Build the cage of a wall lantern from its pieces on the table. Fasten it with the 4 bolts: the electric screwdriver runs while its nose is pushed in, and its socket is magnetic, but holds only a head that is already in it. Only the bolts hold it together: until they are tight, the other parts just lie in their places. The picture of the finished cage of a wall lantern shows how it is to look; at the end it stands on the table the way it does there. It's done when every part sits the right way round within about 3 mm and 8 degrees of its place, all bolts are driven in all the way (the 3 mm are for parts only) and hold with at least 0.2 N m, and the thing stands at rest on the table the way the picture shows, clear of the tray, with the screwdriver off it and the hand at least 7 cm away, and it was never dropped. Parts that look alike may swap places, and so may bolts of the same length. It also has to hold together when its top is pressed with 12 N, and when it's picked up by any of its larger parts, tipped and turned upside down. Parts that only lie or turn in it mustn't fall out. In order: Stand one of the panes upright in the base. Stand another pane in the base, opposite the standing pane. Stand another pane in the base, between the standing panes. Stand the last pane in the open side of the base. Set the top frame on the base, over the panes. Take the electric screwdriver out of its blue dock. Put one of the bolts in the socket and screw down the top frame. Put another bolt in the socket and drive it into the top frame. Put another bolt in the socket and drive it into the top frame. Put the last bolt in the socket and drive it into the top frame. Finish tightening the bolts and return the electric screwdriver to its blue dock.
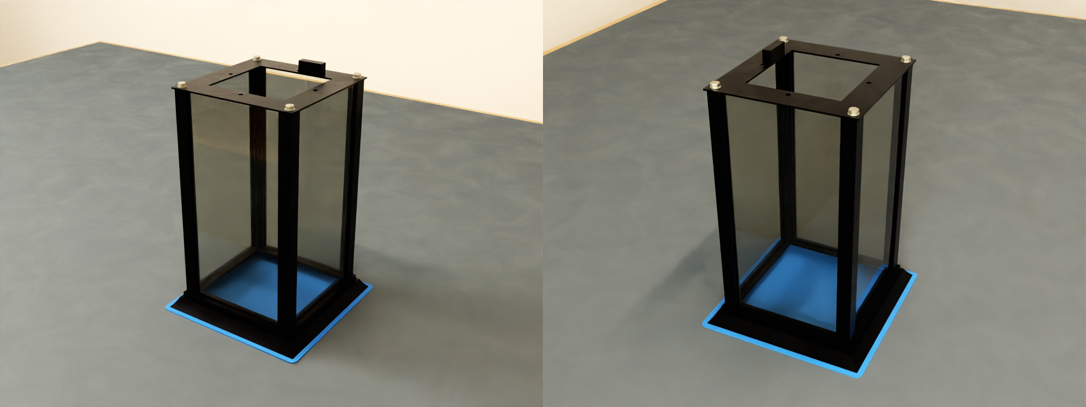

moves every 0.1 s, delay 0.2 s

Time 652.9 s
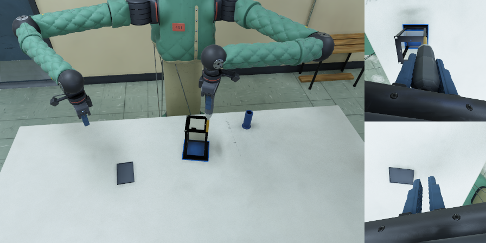C545 R398710457500600501448499585012e322654557 L528688459500600497467497406032e640652512

L501504502
hold
L501503501
hold
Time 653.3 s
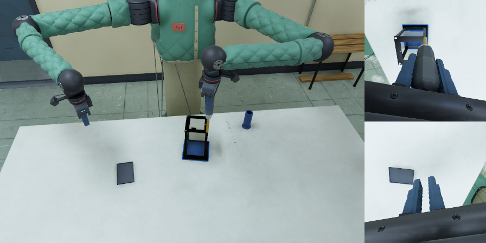C545 R398710457500600501448499585012e322654557 L528688459500600496467496406032e641652512

L500503501
L500503502
L501503502
hold
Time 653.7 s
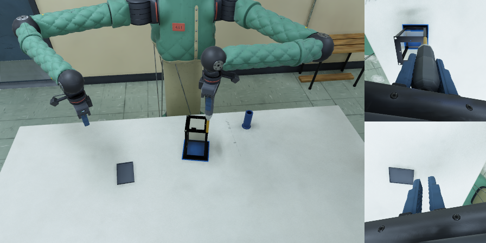C545 R398710457500600501448499585012e322654557 L528689459500600496467497406032e640653512

hold
Le494518496
Re502501495
L501504501e496512496
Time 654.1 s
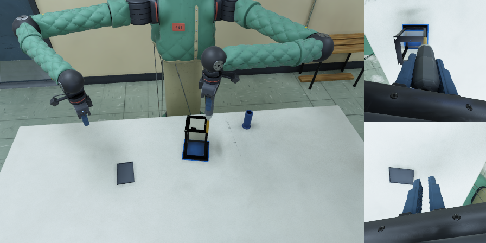C545 R398710457500600501448499585012e322654557 L528689459500600496467496406032e641653512

Re503495495
R501501502 Le496508497
Re502506495
hold
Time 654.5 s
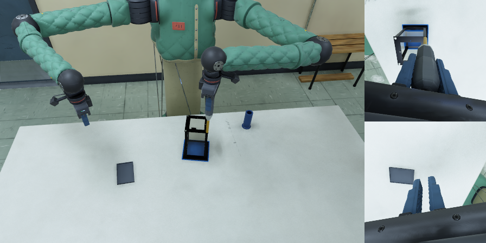C545 R398710457500600501448499585012e322653557 L528689459500600496467496406032e640657511

L500505502
hold
hold
L501503502
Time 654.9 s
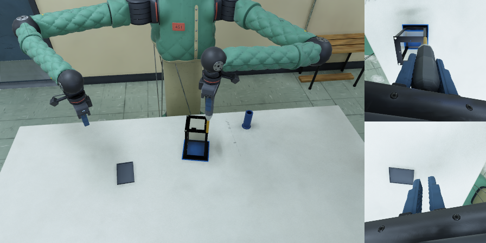C545 R398710456500600501448499585012e322654557 L528689459500600496467497406032e640657511

hold
hold
L501504502
hold
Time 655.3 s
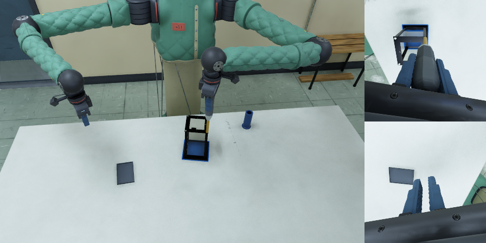C545 R398710456500600501448499585012e322654557 L528690459500600496467496406032e640657511

hold
hold
hold
hold
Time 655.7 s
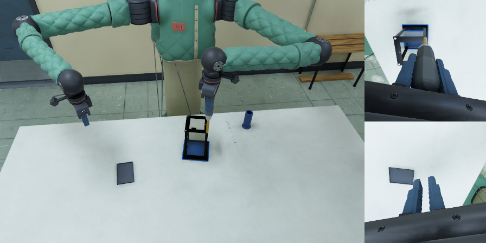C545 R398710457500600501448499585012e322654557 L528690459500600496467496406032e640657511

hold
hold
hold
hold
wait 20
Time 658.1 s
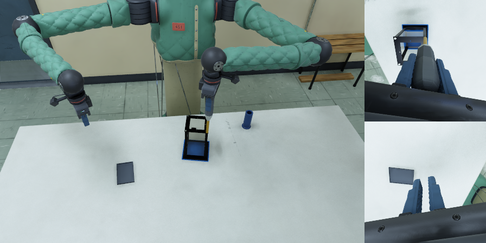C545 R398710456500600501448499585012e322654557 L528690459500600496467496406032e640657511

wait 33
L500502501
L500499501
L501495502
L500492503
L498488504499500501500
L492482506498500502500
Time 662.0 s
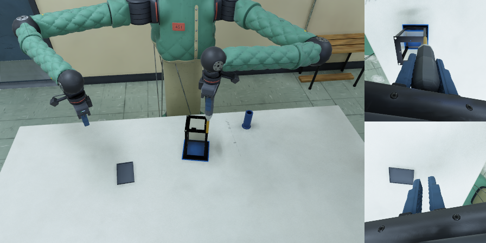C545 R398710456500600501448499585012e322654557 L528689459500600497467497406032e640657511

L482482510496500503500e489492493
Re503501494 L472486514494500502500
L465492516492500502500e478496487
L464501515493500502500
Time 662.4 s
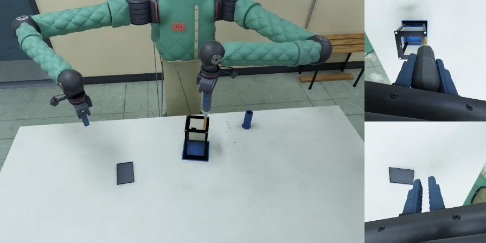C545 R398710456500600501448499585012e321653557 L524684461498600494467493406032e638654510

L471503513494500502500
L481510511496500502500
L493508506497500502500
L499503504
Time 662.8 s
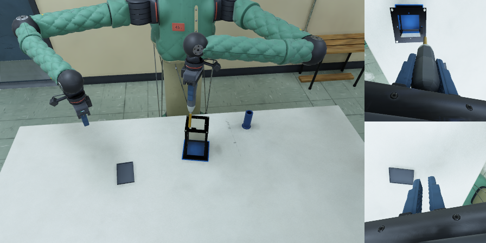C545 R397710456500600502448499585012e322654557 L509684467495599483467483407032e631653506

L501500502
hold
hold
L501497502
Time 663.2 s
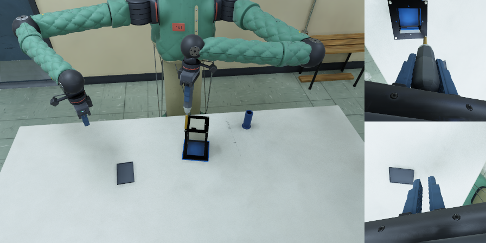C545 R398710456500600501448499585012e322654557 L507687468494598481467480408032e630655505

hold
hold
hold
hold
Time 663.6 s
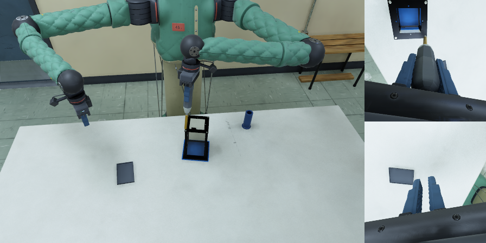C545 R397710456500600501448499585012e322654557 L507687468494598481467480408032e630655505

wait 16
L501499501
L502504501499500500500
L504509500
L503508501
L502504501
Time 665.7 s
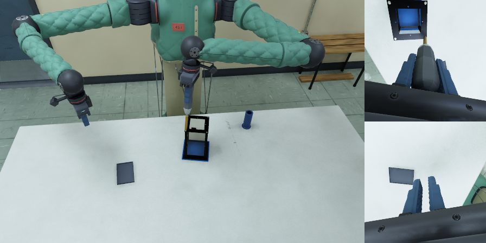C545 R398710456500600501448499585012e322654557 L507689468494598480467479408032e630655505

L501504501
L502505500
hold
L501504499
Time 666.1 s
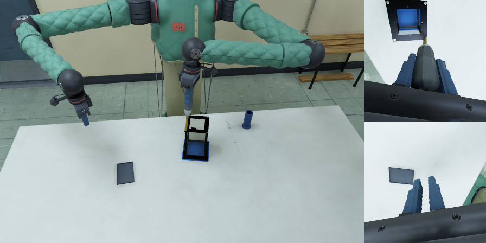C545 R398710457500600501448499585012e322654557 L508690468493598479467478408032e631657506

L500504498
L500504497
L500504494503500498500
L499502492506500497500
